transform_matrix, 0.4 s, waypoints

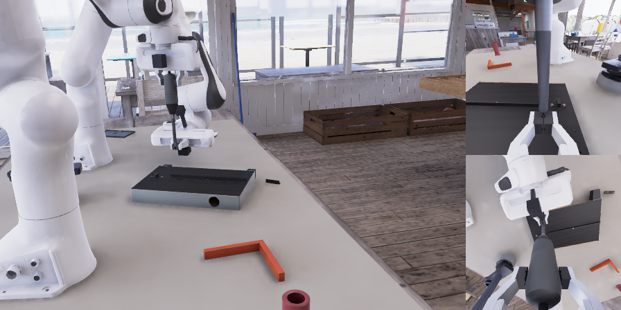R 342 68 312, 2 2 -100, 77 -64 0, 38. L 347 78 112, -42 -90 -11, -91 42 0, 2. Camera 260 -1189 486, 19 93 -31, 98 -21 -4
right matrix: 0.640 0.768 0.016 0.342 0.768 -0.640 0.023 0.068 0.027 -0.003 -1.000 0.312; gripper: 0.038
left matrix: -0.045 -0.906 -0.421 0.347 -0.097 0.423 -0.901 0.078 0.994 0.000 -0.107 0.112; gripper: 0.002

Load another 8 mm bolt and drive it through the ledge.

right matrix: 0.640 0.768 0.017 0.342 0.768 -0.640 0.023 0.068 0.028 -0.002 -1.000 0.305; gripper: 0.000
left matrix: -0.045 -0.906 -0.421 0.347 -0.096 0.423 -0.901 0.078 0.994 0.000 -0.106 0.114; gripper: 0.003
